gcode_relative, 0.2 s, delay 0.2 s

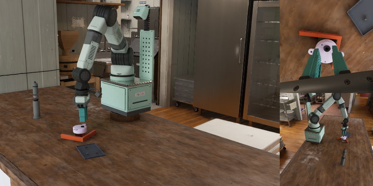R 391 138 107, -1 2 -100, 73 68 0, 28. Camera 1214 1442 597, -66 -71 -23, -74 68 1

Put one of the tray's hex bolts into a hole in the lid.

G91 G1 X0.0 Y0.0 Z0.0 A0.0 B0.0 C0.0 S23.6
